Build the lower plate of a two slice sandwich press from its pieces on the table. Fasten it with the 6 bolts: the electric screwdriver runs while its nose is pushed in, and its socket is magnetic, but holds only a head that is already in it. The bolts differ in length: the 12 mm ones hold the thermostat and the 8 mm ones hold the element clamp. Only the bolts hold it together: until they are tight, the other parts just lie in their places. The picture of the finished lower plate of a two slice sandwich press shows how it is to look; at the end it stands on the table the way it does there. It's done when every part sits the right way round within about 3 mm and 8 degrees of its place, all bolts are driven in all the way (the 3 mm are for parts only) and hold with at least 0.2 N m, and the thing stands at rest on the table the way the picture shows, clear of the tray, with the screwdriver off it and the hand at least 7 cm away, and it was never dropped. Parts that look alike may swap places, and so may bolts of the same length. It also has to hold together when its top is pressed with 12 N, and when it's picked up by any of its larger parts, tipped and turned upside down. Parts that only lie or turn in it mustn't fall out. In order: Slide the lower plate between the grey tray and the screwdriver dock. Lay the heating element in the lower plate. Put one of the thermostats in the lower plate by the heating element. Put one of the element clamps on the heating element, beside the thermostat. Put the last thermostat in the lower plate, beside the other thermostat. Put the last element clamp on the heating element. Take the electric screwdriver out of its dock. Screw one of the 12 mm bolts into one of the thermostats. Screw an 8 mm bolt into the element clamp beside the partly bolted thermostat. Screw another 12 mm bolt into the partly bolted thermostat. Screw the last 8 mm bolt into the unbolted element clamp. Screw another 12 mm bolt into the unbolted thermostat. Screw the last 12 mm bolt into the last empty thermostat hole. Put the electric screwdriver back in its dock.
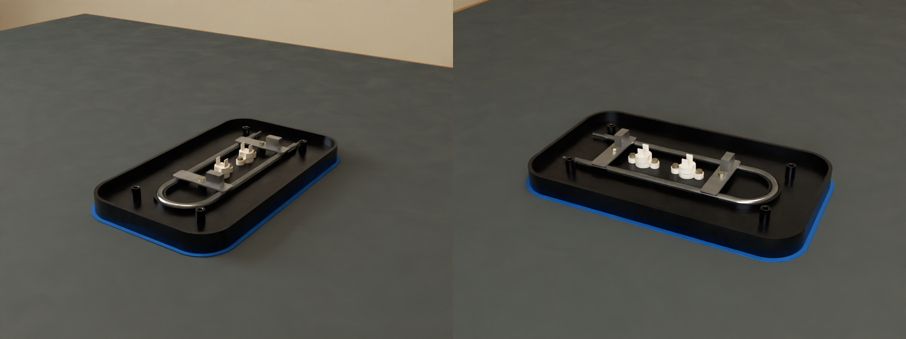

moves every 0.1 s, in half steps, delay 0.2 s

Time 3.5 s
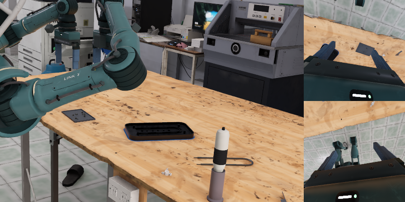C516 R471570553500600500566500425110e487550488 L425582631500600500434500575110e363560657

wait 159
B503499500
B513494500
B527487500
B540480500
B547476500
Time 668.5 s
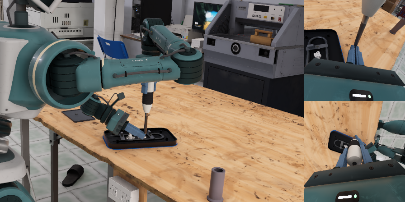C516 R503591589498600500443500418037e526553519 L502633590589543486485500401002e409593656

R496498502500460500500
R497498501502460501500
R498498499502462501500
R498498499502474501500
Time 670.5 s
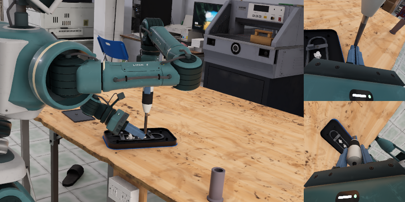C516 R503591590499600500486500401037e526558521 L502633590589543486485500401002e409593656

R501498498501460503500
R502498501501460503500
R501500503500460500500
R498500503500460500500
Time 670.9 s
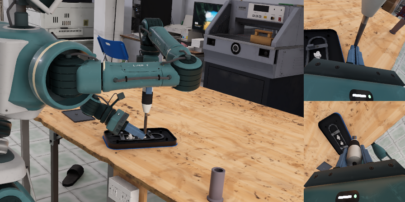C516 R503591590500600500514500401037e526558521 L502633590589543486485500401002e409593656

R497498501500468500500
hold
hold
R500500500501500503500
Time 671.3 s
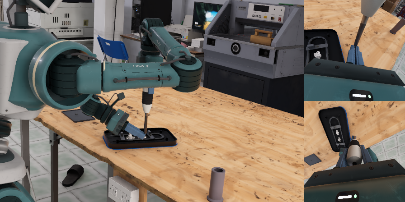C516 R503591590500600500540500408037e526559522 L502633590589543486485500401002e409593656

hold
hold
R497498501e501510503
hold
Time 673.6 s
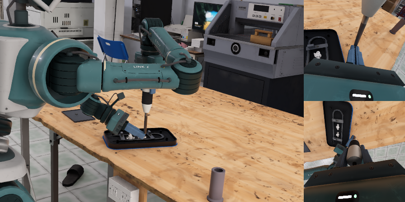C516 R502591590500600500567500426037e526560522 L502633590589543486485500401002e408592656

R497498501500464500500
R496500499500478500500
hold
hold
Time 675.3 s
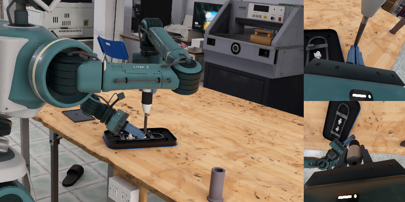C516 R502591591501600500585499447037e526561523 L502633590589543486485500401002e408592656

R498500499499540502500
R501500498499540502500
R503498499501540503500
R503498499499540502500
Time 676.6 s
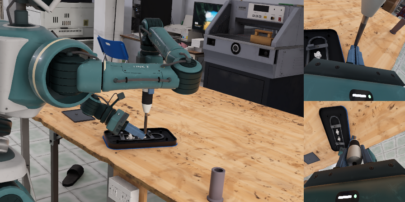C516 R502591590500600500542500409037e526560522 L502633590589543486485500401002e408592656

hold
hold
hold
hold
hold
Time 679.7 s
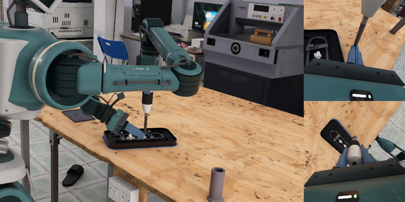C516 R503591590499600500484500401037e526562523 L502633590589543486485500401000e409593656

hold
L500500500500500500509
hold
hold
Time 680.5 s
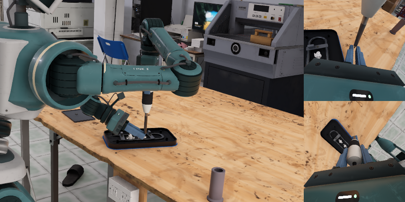C516 R503591590499600500484500401037e526562522 L502633590589543486485500401008e409593656

R500488500
R498478499e500482500
R497476501
R497480501e499476497
hold
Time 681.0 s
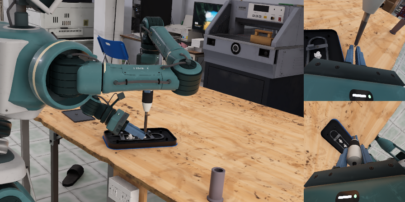C516 R503589590499600500484500401037e526561523 L502633590589543487485500401008e409593656

hold
R500496500 L500498500
hold
hold
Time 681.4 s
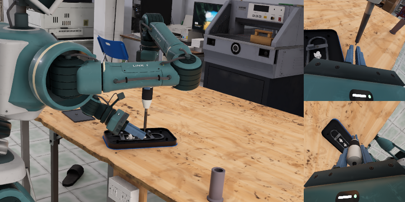C516 R502587590499600500484500401037e526558522 L502633590589543486485500401008e409593657

hold
hold
hold
hold
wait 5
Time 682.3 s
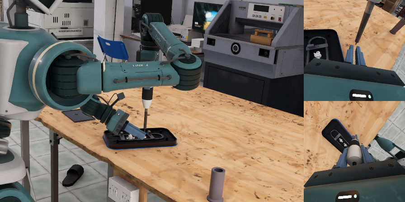C516 R502587590499600500484500401037e526558522 L502633590589543486485500401008e409593657

hold
hold
hold
hold
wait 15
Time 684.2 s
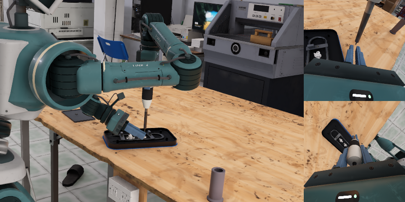C516 R502587590499600500484500401037e526558522 L502633590589543486485500401008e409593657

hold
hold
hold
hold
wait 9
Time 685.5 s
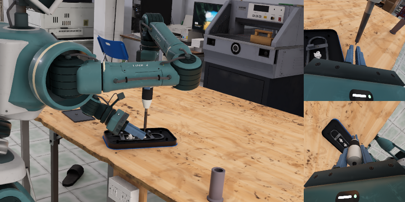C516 R502587590499600500484500401037e526558522 L502633590589543486485500401008e409593657

hold
hold
hold
hold
hold
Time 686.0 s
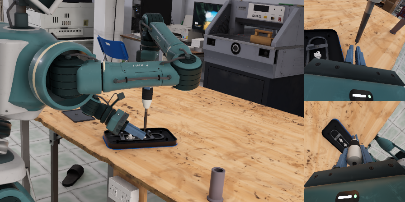C516 R502587590499600500484500401037e526558522 L502633590589543486485500401008e409593657

hold
hold
hold
hold
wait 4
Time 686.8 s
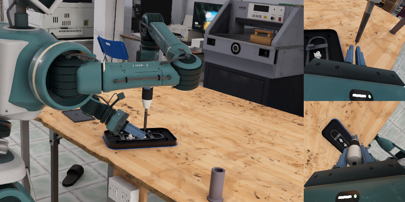C516 R502587590499600500484500401037e526558522 L502633590589543486485500401008e409593657

L492496502499500502500
L472488506496498502500
L457486517483488508500
L456492531461474515500
R499500509e498492506 L461498541444464523500
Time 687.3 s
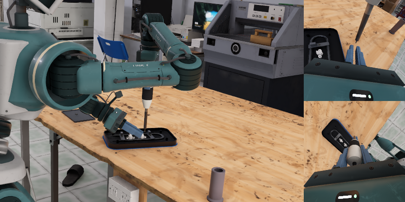C516 R502587590499600500484500401037e526558522 L498632591589544487486498401008e407592658

R495504526e495482518 L464502548437458526500
R490508548e490468534 L464502548435454526500
R486512572e483466556 L463504545435452526500
R484516586500500500500 L463504545437450526500
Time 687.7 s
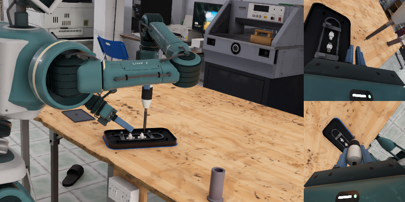C516 R502588593499600500484500401037e525556524 L490631600584554490516459410008e396594661

R485520588 L464504548440448525500
R487526575 L464504548441446524500
R490530551 L465502546441444524500
R494532527 L466504545444442523500
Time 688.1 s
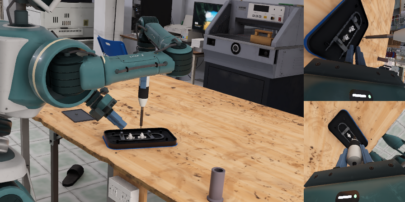C516 R499592611499600500484499401037e521552538 L482632610576565493553432449008e385595663

R497528512 L466504545447442523500
R499520504 L465502546450440522500
R499512502 L464500548450436522500
R500506500 L465502546452434521500
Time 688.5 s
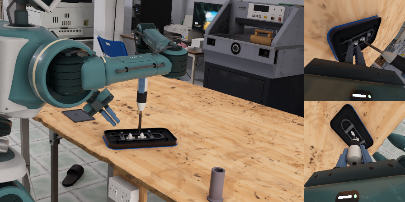C516 R498599616499600500484500401037e518555544 L475633619567574495574433505008e376595664

L465502546455432521500
L464502548458430520500
L464500548459430519500
L464500548462428518500
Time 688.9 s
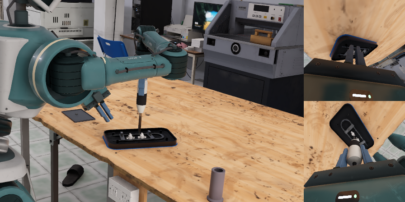C516 R498600616499600500484500401037e518556544 L467633629556582498567456560008e370595664

L463500545465426517500e482490505
Re501494498 L462500547466426519500
L464500548467424517500e483492503
Re501496498 L464500548470422516500
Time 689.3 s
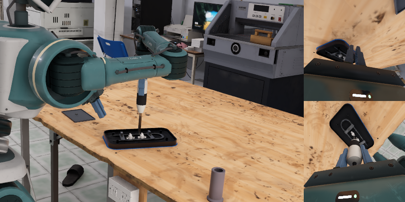C516 R498600616499600500484500401037e518556544 L459633639545589501528484595008e365593664

L463502545473422516500e487504501
Re499490497 L464494548477422513500
L460504546478420515500
L462498547481418514500
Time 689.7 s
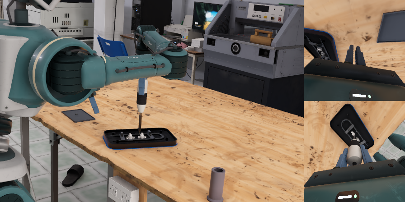C516 R498600616499600500484500401037e518556544 L451633648533594504473505596008e361591664

L463500545484418513500
L463500545488418511500
L462500547491418511500
L460500546492418512500e493490500
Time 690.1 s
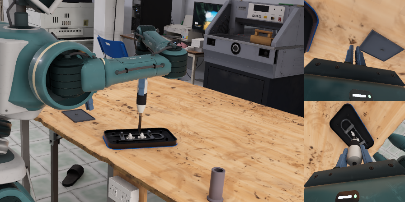C516 R498600616499600500484500401037e518556544 L443633658520598508424511564008e359591664

L460500546495416511500
L461500544498416511500
L461500544501416510500
L463498545503418509500
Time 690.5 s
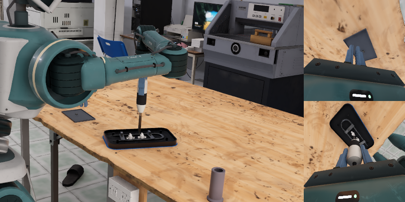C516 R498600616499600500484500401037e518555544 L435633668507599511401506508008e357590664

L464498543504418508500
L468506538506426506500
L475524531506442506500
L484534521504464505500
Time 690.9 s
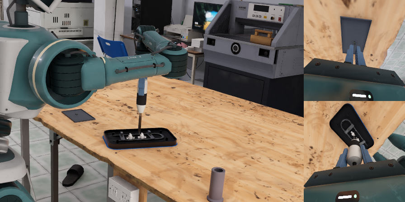C516 R498600616499600500484500401037e518555544 L428633677493599513413501451008e357590664

L492532509502484501500
L496524502
L497518501
L500514500502500501500
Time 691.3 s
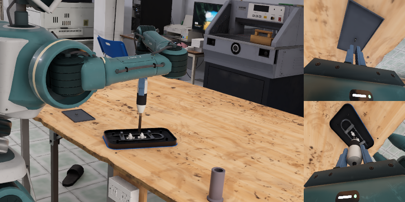C516 R498600616499600500484500401037e518555544 L425639681488598513426500432008e357592663

hold
L501500498500500500500
L500498500
hold
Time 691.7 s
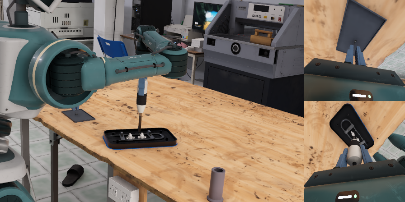C516 R498600616499600500484500401037e518555544 L424642681488598514427500432008e357593663

hold
hold
hold
hold
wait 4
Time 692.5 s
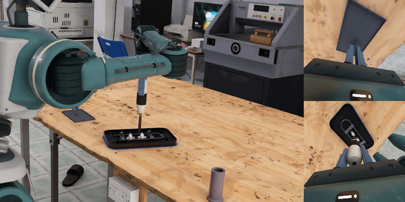C516 R498600616499600500484500401037e518555544 L425641681488598513427500432008e357593663

hold
hold
hold
hold
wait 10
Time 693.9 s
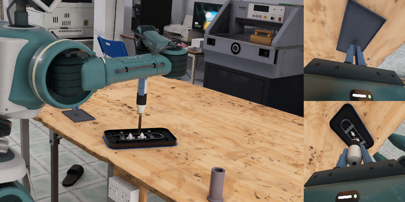C516 R498600616499600500484500401037e518555544 L425641681488598513427500432008e357593663

hold
hold
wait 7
L500504500
L500508500
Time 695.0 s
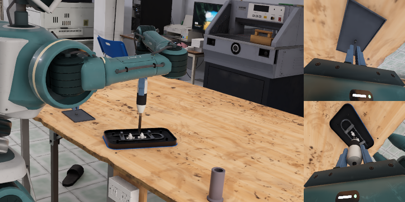C516 R498600616499600500484500401037e518555544 L425641681488598513427500432008e357593663

L501510498
L501510498500502500500
L503512499
L502512501
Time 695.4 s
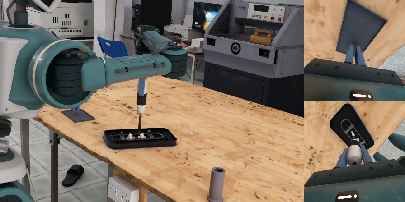C516 R498600616499600500484500401037e518555544 L425643681488598514426500432008e357594662

L500512500
L498510499
L498508499
L500506500
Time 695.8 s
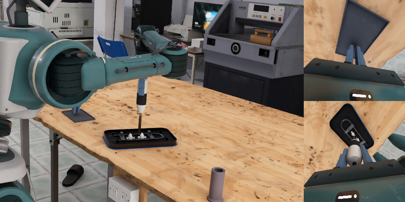C516 R498600616499600500484500401037e518555544 L425645681488598514426500433008e357595662

L500506500
L500506500
L500506500
L500500500
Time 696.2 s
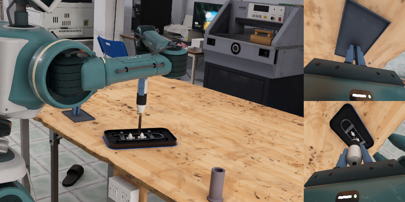C516 R498600616499600500484500401037e518555544 L425647681488598514426500433008e357595662

hold
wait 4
L500500500500500500497
hold
hold
